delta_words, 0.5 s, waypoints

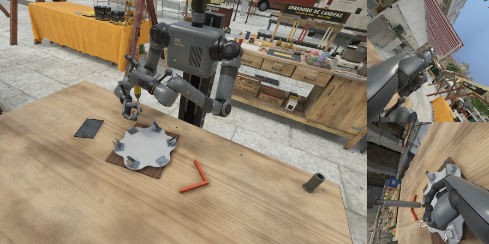R -160 557 712, 90 -5 -43, -36 47 -80, 0, tips 18 40 107, 24 53 109, 6 44 68, -13 41 61. L -178 319 770, -31 -16 94, 93 15 33, 0, tips 70 -93 79, 24 -38 72, 6 -38 70, -13 -34 66. Camera 690, 7 63 77, 99 -11 0

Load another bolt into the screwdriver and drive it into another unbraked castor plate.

R right 1 up 4 cw 6t502505497i500496498m500500499r500500499 L up 1 tipaway 0t497499500i500499496m500498494r500497495
